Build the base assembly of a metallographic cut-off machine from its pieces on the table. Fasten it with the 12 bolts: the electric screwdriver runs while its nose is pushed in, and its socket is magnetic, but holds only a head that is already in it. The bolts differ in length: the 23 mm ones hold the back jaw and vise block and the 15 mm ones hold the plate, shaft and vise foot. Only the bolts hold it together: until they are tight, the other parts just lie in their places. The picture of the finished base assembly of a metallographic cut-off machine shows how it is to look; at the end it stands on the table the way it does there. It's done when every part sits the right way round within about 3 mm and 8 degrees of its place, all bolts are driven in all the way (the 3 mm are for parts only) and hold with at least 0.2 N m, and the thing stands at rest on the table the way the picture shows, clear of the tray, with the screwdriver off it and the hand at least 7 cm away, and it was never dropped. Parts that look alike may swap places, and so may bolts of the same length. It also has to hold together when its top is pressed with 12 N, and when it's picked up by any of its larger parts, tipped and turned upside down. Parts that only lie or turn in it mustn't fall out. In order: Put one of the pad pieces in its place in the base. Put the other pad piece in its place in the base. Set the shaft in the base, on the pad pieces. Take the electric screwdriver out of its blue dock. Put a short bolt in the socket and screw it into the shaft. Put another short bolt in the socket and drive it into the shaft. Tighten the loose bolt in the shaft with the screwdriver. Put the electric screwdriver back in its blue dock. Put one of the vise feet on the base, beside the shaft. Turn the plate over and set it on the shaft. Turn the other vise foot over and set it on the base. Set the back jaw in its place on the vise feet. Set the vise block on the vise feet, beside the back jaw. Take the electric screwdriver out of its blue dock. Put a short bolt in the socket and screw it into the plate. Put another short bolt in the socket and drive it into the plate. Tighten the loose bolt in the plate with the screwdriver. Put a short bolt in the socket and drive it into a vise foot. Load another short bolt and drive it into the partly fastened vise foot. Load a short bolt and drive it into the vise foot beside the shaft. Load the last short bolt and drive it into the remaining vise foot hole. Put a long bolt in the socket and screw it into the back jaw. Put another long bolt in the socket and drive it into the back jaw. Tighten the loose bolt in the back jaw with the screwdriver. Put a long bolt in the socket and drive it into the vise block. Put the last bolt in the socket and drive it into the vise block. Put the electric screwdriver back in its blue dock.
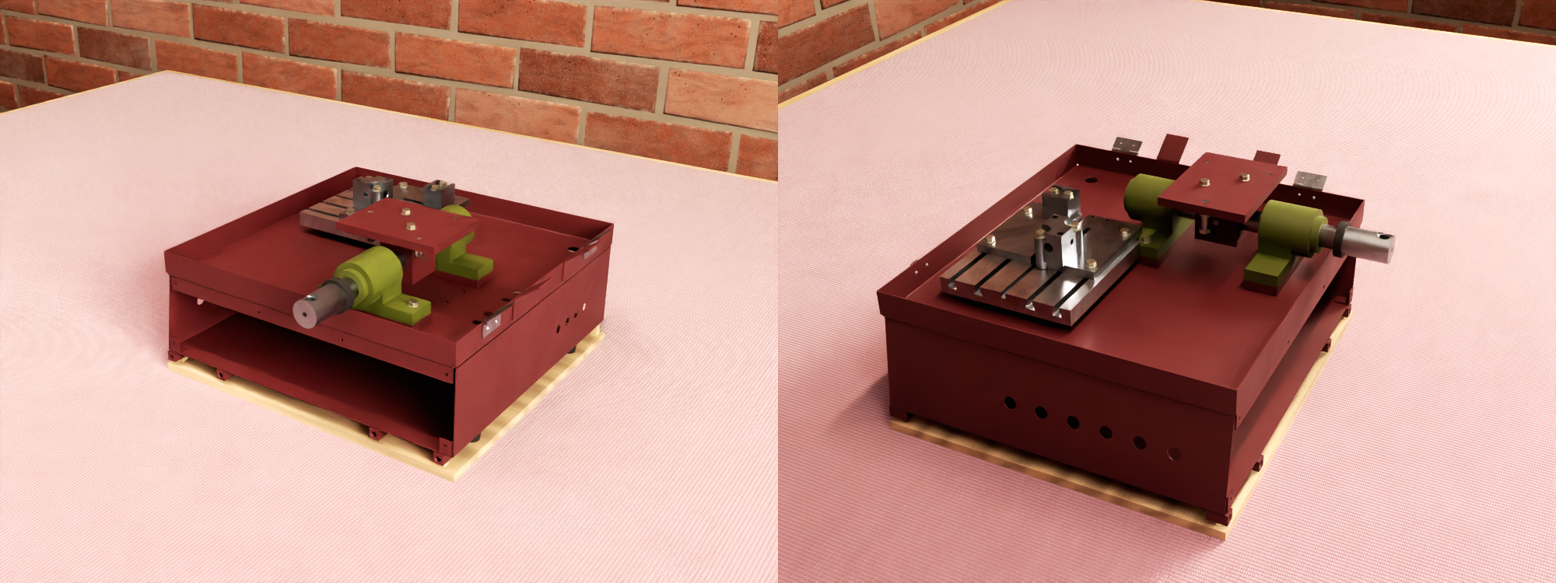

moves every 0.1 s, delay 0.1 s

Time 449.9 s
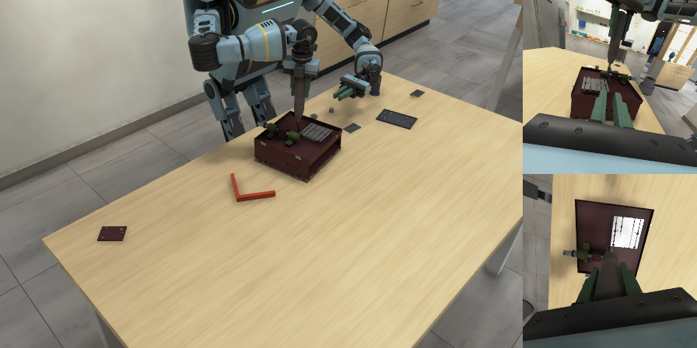C539 R530692595500600501596500472036e455647578 L569716634428510431431499572013e606702748

R521477518 L534489534514500485500
R530485527 L537487538517500482500
R534493532e540492508 L537487538518501481500
R534497532 L537486538519501481500
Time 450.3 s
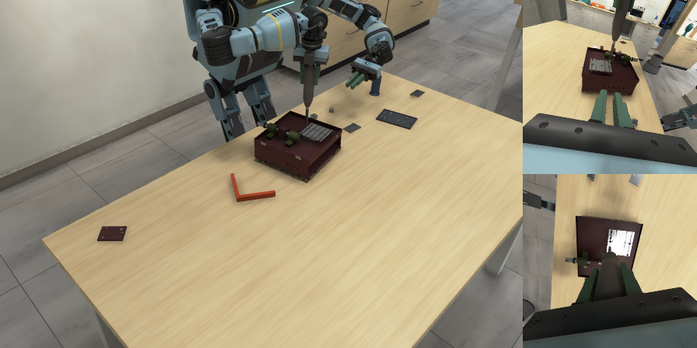C539 R540685604500600500596500472036e465643580 L584711649434539436430499572013e616685759

R531499530 L538483538519500481500e510454519
R525500525 L539482539519500481500
R519500518 L540482539519501481500
R510500509 L541482539519501481500
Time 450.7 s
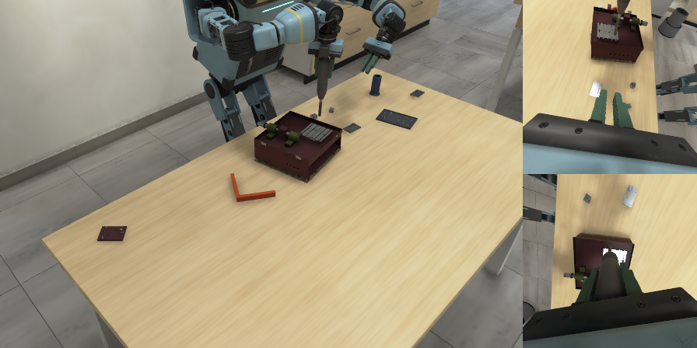C539 R552685616500600500596500472036e481641584 L600704666450572452430499572013e621665768

R503499503 L542481539519500481500
L541482540519500481500
L540483540519501481500
L539483539518501481500e500482502
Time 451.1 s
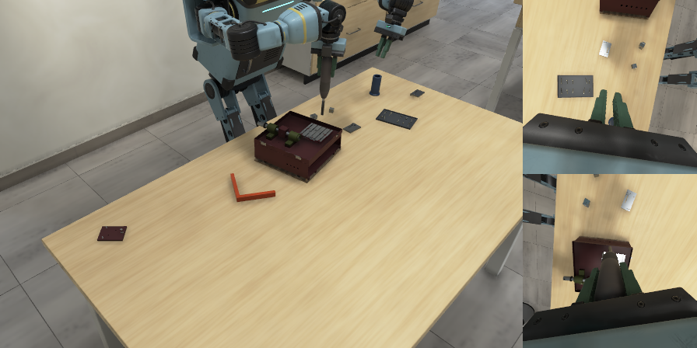C539 R554685617500600500596500472036e484641586 L618696683473593475430499571013e621655772

L537483537517501482500
L530486529514501486500
L521491520510500491500
L511495510506501495500
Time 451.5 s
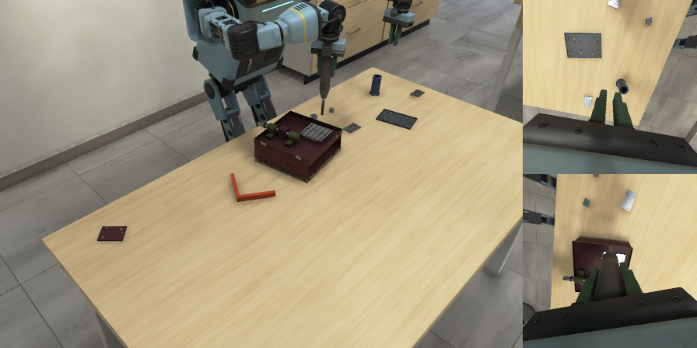C539 R554685617500600500596500472036e484641586 L633689697496600496430500571013e621649774

L504499504
hold
hold
hold
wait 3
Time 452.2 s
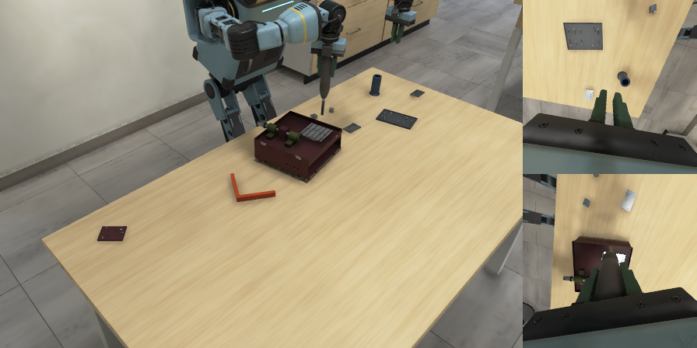C539 R554685617500600500596500472036e484641586 L635689699499600500431499572013e621649773

hold
B499502500
B499506500
B498510500
B497513500
R501499501 B497516500
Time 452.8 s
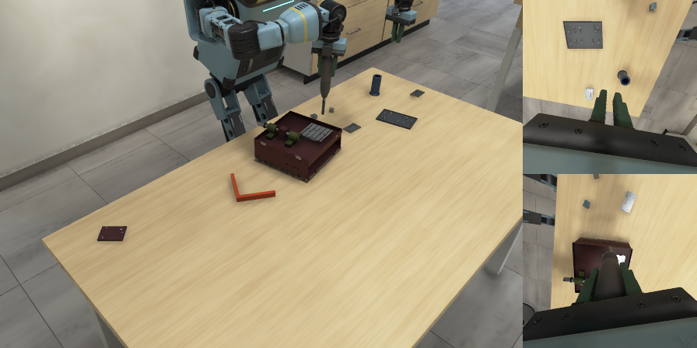C539 R555685619500600501596500472036e485641587 L636689701499600500431499572013e622649775

B496519501
L500500500 B496521501
B495524500
B494527500
